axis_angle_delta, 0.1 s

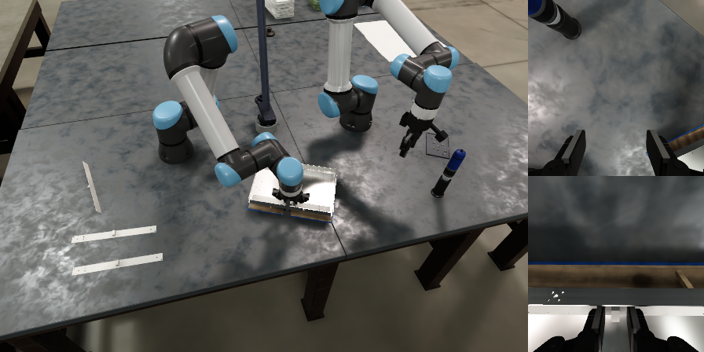R 484 -33 65, -31 16 -94, -43 -90 -1, 22. L 481 384 230, 0 -1 -100, 57 -82 1, 60. Camera 1227 -321 1076, -65 16 -74, 24 97 0

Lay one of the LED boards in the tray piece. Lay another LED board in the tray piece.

right position: 0.0 0.0 0.5; rotation: 0.95 -0.21 0.20 0.1; gripper: 2.2
left position: 0.0 0.0 0.0
